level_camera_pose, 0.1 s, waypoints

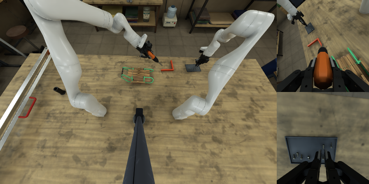R 617 758 648, 0 100 0, 100 0 6, 8. L 93 552 574, 68 73 0, -42 38 -82, 33. Camera 803, 0 91 41, 100 0 0
R654689412500600500600500506008 L523638394568573500458538418033

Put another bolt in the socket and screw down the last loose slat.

R654693412500600500600500506009 L523638394568573500458538418023
